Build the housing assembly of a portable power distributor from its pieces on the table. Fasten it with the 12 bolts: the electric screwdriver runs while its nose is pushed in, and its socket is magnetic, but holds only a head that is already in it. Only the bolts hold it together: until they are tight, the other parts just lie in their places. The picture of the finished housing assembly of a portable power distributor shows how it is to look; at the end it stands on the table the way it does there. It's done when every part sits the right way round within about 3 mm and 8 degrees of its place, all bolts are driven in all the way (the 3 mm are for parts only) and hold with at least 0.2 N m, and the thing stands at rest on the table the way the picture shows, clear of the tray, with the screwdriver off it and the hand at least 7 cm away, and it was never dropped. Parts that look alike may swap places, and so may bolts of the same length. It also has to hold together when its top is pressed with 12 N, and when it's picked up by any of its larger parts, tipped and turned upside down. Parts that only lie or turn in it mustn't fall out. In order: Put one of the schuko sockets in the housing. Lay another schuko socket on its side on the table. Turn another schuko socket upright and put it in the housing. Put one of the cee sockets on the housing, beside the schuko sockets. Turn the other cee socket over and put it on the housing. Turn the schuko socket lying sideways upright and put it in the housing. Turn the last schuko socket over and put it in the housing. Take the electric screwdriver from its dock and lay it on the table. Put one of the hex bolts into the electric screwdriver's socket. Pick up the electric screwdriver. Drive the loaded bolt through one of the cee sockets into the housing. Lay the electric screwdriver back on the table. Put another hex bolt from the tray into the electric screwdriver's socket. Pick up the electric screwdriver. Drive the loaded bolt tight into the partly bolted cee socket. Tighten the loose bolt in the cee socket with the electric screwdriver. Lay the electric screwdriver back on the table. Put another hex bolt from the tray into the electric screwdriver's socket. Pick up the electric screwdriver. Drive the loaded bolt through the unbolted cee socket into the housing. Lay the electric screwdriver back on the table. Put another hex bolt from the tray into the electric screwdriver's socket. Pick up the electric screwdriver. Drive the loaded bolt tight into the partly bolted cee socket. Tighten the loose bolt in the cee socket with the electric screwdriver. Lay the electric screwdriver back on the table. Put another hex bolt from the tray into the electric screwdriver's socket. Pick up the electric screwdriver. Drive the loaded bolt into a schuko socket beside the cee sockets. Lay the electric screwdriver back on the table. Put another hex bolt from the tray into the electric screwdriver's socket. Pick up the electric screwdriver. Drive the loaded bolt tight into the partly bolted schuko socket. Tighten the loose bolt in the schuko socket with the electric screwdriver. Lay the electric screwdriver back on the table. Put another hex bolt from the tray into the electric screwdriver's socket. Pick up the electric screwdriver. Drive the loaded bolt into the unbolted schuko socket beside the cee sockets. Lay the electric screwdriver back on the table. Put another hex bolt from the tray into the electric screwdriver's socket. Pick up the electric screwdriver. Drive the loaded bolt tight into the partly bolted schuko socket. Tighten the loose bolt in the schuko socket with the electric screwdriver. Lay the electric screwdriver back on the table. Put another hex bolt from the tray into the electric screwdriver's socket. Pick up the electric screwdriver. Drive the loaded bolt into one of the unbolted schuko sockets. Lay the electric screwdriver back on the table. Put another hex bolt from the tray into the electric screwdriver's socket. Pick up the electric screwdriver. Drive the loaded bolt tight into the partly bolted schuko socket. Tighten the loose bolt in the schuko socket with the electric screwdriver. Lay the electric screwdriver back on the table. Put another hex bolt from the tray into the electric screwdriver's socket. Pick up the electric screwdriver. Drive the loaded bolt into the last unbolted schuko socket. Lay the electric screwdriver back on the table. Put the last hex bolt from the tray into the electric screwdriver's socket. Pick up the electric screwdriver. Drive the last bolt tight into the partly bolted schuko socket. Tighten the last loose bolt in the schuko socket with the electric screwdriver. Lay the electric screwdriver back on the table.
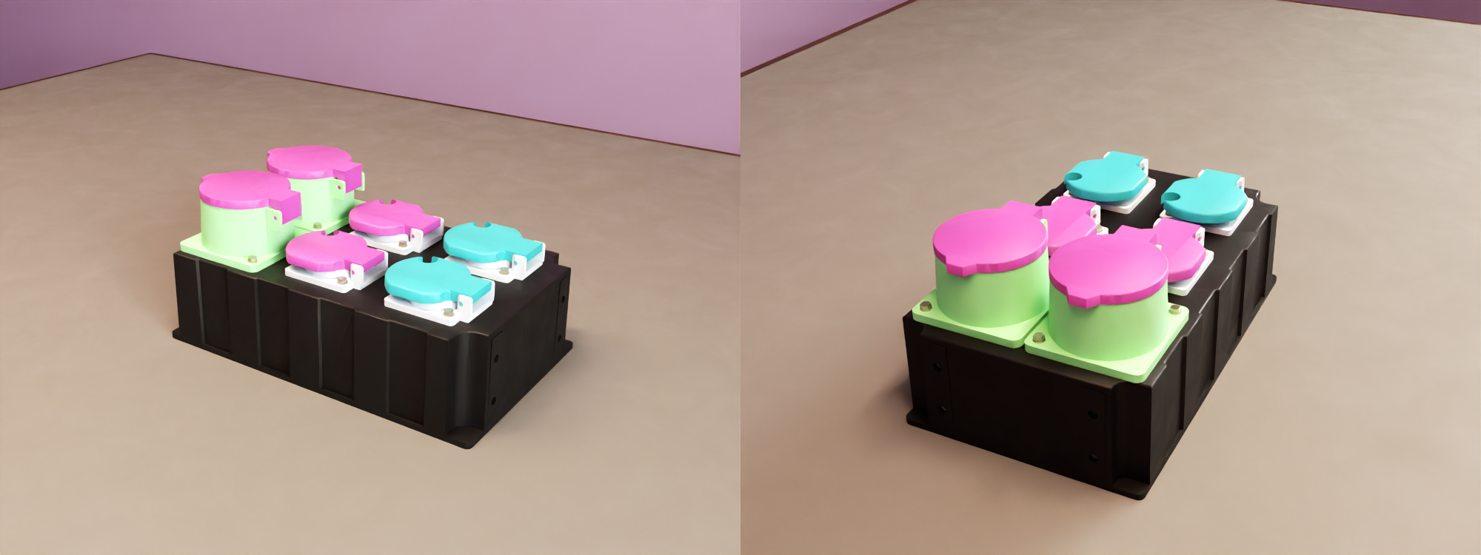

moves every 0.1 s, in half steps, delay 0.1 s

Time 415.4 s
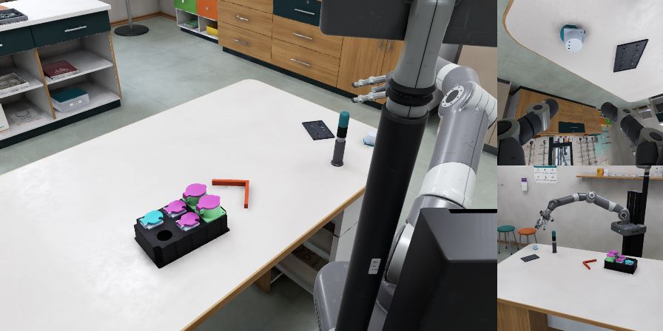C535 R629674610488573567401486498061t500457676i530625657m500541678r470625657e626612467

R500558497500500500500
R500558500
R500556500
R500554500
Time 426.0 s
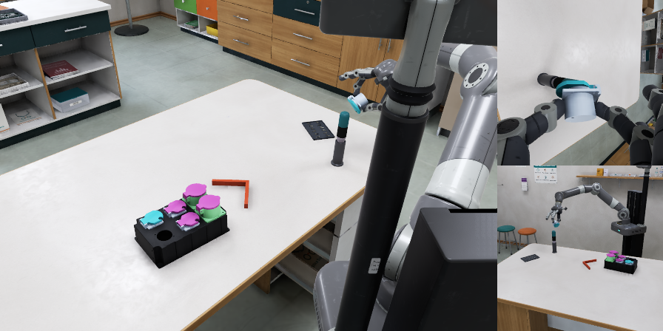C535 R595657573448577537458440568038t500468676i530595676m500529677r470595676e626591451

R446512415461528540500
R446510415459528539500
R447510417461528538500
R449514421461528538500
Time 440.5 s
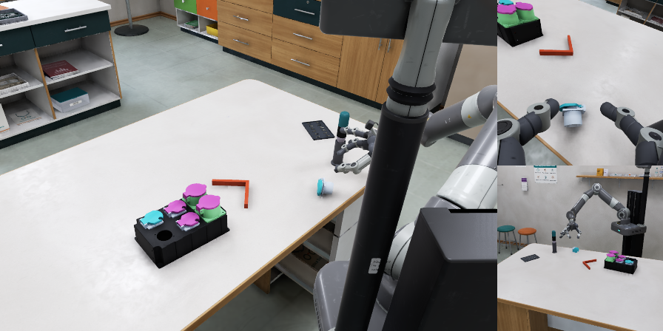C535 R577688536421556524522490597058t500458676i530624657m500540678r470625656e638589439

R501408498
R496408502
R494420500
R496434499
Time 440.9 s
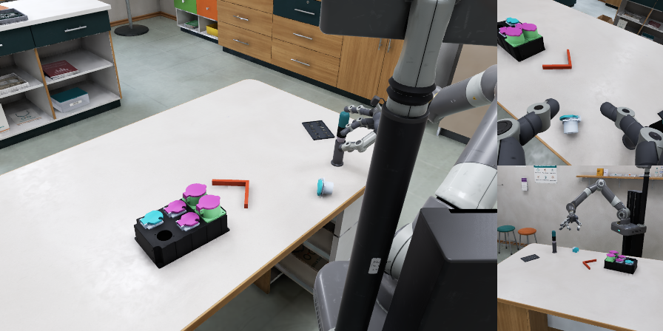C535 R577670536421556524522490597058t500458676i530624657m500540678r470625656e633582434

R498454499
R502472501
R502486501
hold
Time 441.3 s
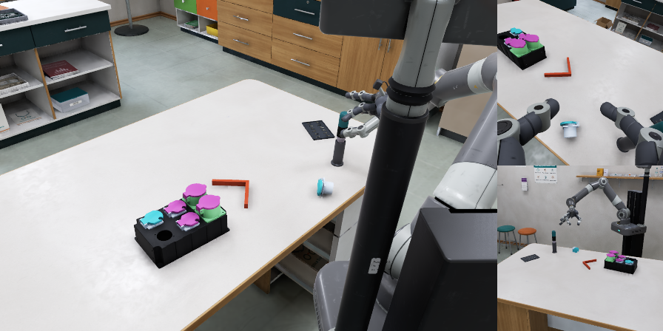C535 R577660535421556524522490597058t500458676i530624657m500540678r470625656e629577430

hold
hold
hold
hold
B501500501
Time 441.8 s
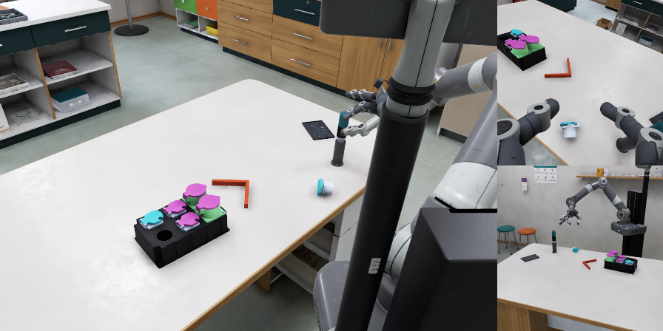C535 R577659535420556524522490597058t500458676i530624657m500540678r470625656e629577430

R493500499500498500500 B509500508
R477500499500496500500 B523500519
R461504503500494500500 B538500524
R469504503500494500500 B548500528
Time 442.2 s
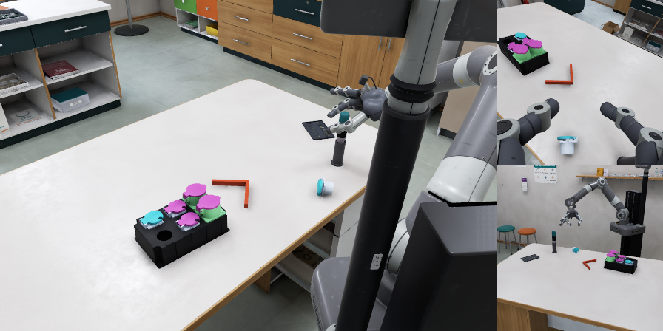C535 R560659543418555516512490599058t500458676i530624657m500540678r470625656e623577444

R476500498500494500500 B555501536
R473500495498494499500e499506507 B557501540
R475502495 B554500538
R497500497 B547500534
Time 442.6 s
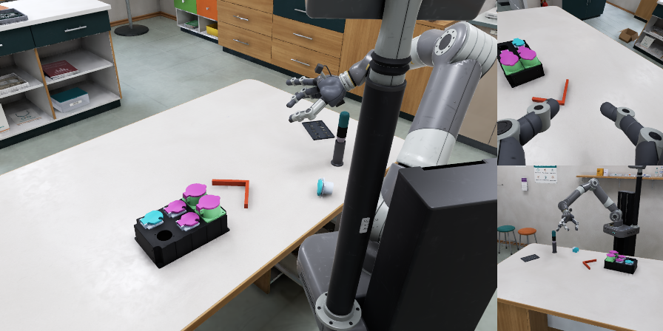C535 R533659559417556503497491599058t500458676i530624657m500540678r470625656e614578467

R513496500 B536499527
R522498505502504501500 B522499516
R539498509502508501500
R545496509500508500500
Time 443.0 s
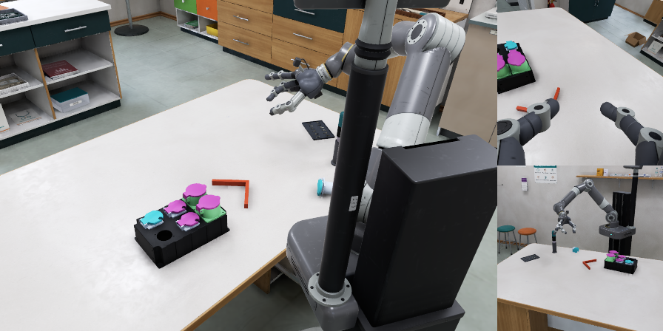C535 R522659570417556498492490599058t500458676i530624657m500540678r470625656e605578485

R532496506500506500500
R510500506
hold
R503500500
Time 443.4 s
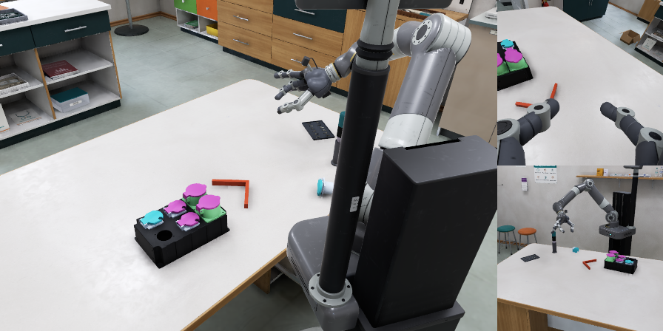C535 R528659572417556501495490599058t500458676i530624657m500540678r470625656e607578484

R503500500
R502500501500502500500
R502500501
R503500500
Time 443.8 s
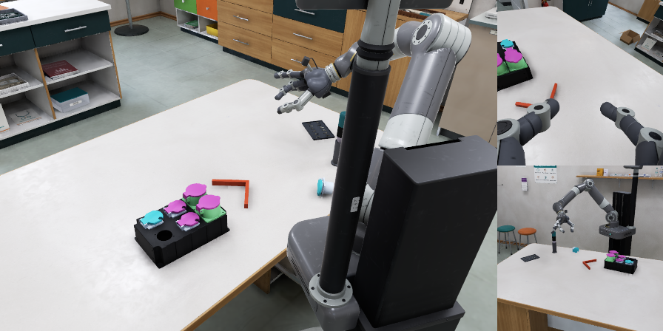C535 R528659572417556502496490599058t500458676i530624657m500540678r470625656e607578484

R500500500 B500500500
hold
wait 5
R500500500500498500500t500495500m500505500
R501502498500492500500t500488500m500512500
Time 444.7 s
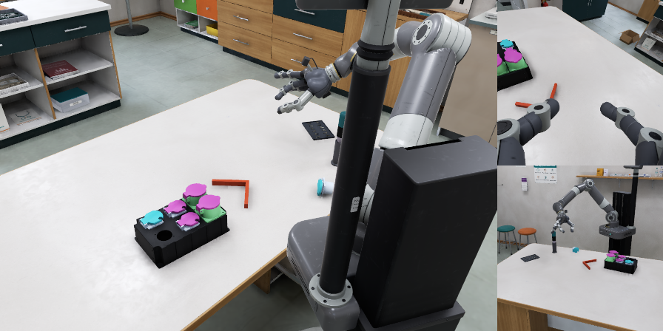C535 R528659572417556502496490599059t500458676i530624657m500540678r470625656e607578484

R504506495501484498500
R508514494500472497500
R512520489500458497500
R517528489501444496500
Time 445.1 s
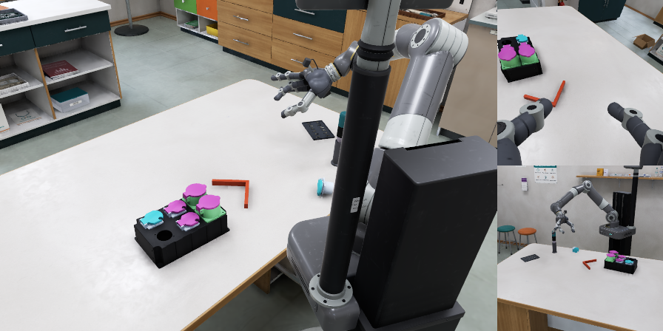C535 R529661570418557488479490597080t500447676i530624657m500551678r470625656e608582488

R520532485502436494500
R518534481502432494500
R516536477502428494500
R515536476504428495500
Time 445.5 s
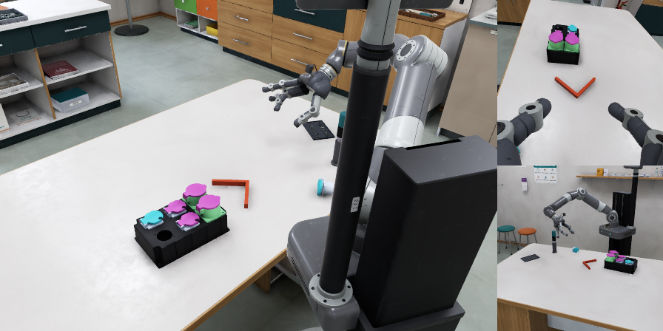C535 R534668565435560454436489576082t500446676i530624657m500551678r470625656e607597504

R513536475504428495500
R512536473504426495500
R509538474504426495500
R509536474504428498500
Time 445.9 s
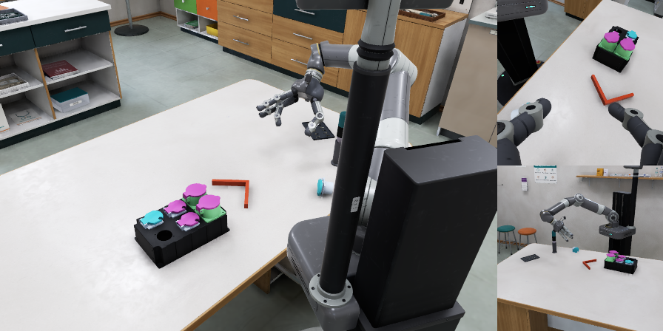C535 R538676559468564430406489532082t500446676i530624657m500551678r470625656e595610516

R510534472504428498500
R512536471504426498500
R510538472506426500500
R513536472506428500500
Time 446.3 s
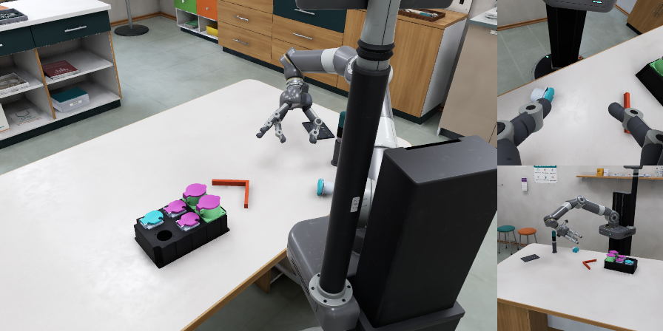C535 R542684553508567426403488479082t500446676i530624657m500551678r470625656e581612520

R514532470506428500500e473474488
R514528470506428502500
R514528470505428504500
R516532469505428504500e504468480
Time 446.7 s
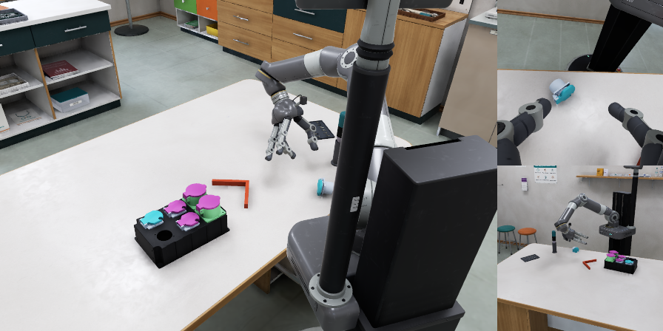C535 R546691548543570443428489432082t500446676i530624657m500551678r470625656e575606518

R516536469505430504500
R517536470503436505500
R516536474502442504500e520480485
R511540481502454504500
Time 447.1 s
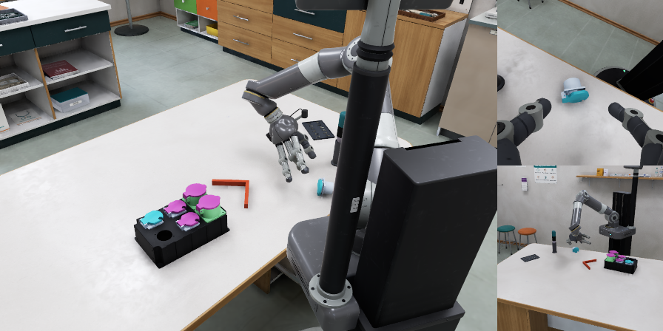C535 R550700542563573473472489405082t500446676i530624657m500551678r470625656e576599513

R506544487500468503500
R502542491500484503500
R501536496500494503500
R503526497
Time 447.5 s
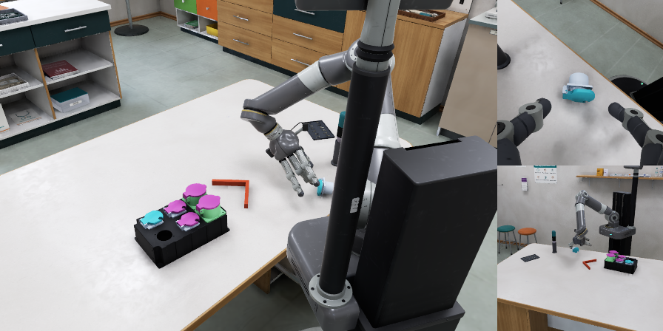C535 R552709539566574487492490401082t500446676i530624657m500551678r470625656e578600514

R501516498500500500500
R500506497
hold
R500500500
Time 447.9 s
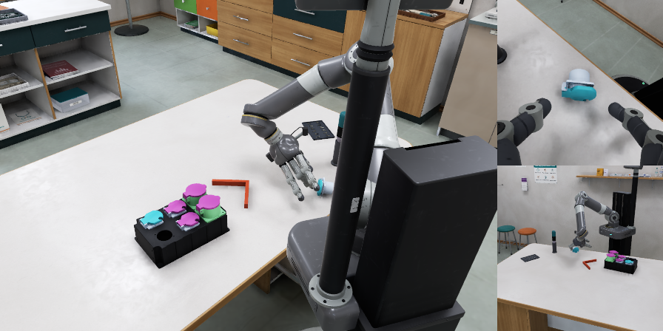C535 R552712539566574487493489401082t500446676i530624657m500551678r470625656e578602515

hold
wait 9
R503502500
R510506501e509506505
R517514499
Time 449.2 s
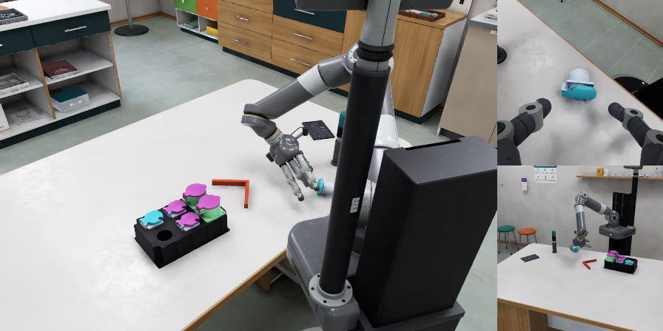C535 R552712539566574487493489401082t500446676i530624657m500551678r470625656e578602515

R525526495500500497500
R529532493
R528530495
R524526496
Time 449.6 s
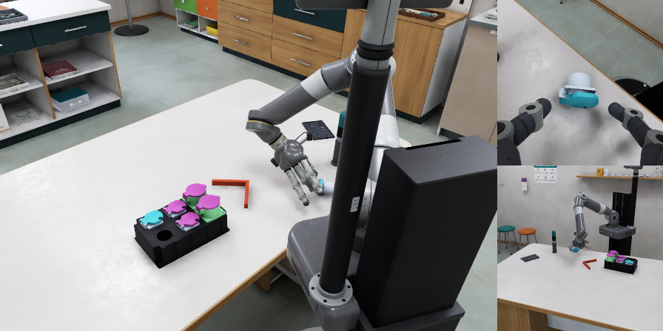C535 R557717538567573487493489401082t500446676i530624657m500551678r470625656e581605517

R515518497e516514506
R507510498
hold
R500500500
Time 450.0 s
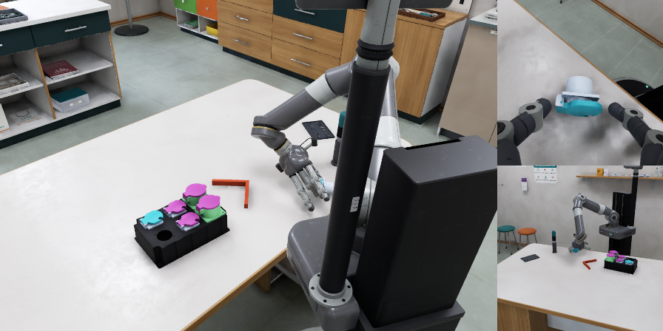C535 R561721538567573487493489401082t500446676i530624657m500551678r470625656e584607518

Rt500503500m500497500
Rt500511500m500489500
Rt500512500m500488500
Rt500512500m500488500
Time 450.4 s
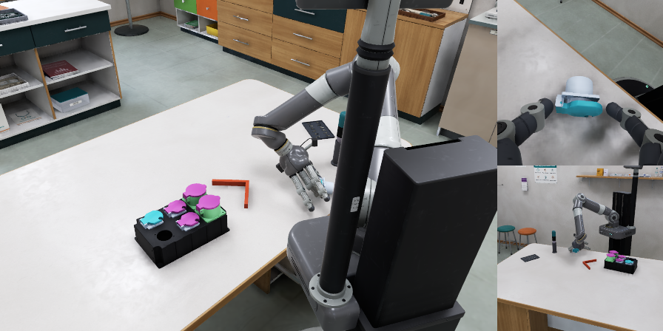C535 R561721538567573487493489401066t500454676i530624657m500543678r470625656e584607518

Rt500501500m500498500r500499501
Rt500504499i500497503m500492498r500496503
Rt500509498i500494505m500484496r500493506
Rt500513498i500493506m500480496r500493506
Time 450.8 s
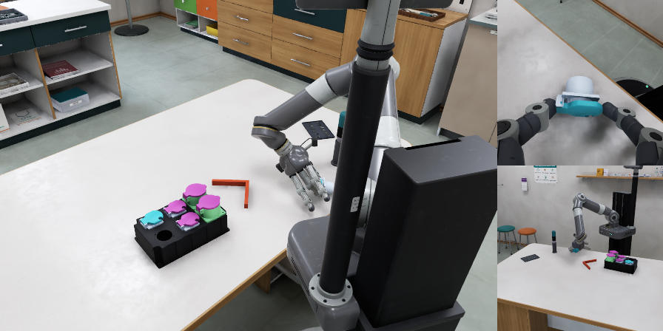C535 R561721538567573487493489401060t500456676i530622659m500540677r470621659e584607518

Rt500513498i500492506r500492506
Rt500515497i500492506m500480496r500492506
Ri500492506r500492506
Ri500492505r500492505
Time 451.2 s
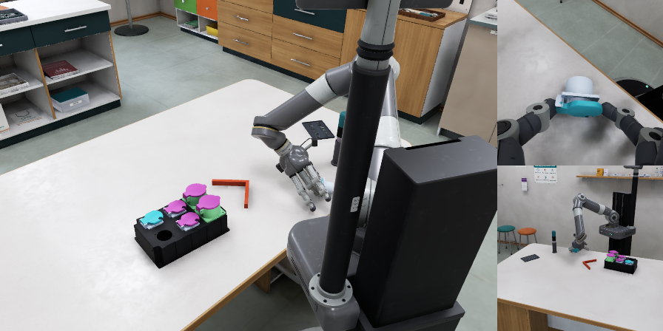C535 R561721538567573487493489401059t500457675i530612667m500539677r470612667e584607518

Ri500492505m500479496r500492505
Ri500492505r500492505
Ri500492505r500492505
Ri500492504m500479495r500492504
